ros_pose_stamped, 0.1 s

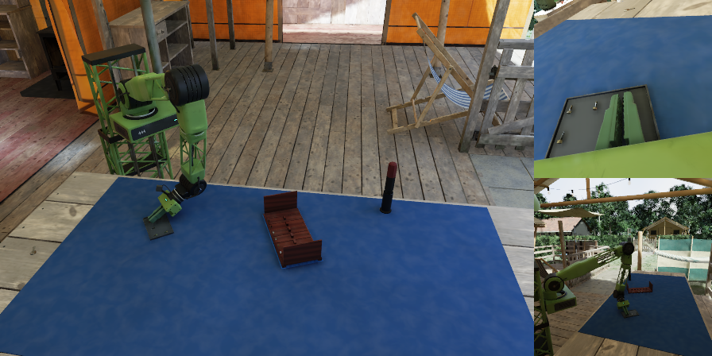R 572 -281 10, -18 -85 -49, -98 21 0, 6. Base. Camera 1900 -779 1097, -63 54 -56, 67 74 -3
pose: {position: {x: 0.5719, y: -0.2813, z: 0.0100}, orientation: {x: 0.541, y: -0.672, z: 0.319, w: 0.392}}
gripper: {position: 0.0061}
base: {forward: 0.0000, left: 0.0000, turn_left: 0.000}

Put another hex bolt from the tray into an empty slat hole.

pose: {position: {x: 0.5738, y: -0.2804, z: 0.0172}, orientation: {x: 0.544, y: -0.676, z: 0.313, w: 0.386}}
gripper: {position: 0.0002}
base: {forward: 0.0001, left: 0.0001, turn_left: 0.000}
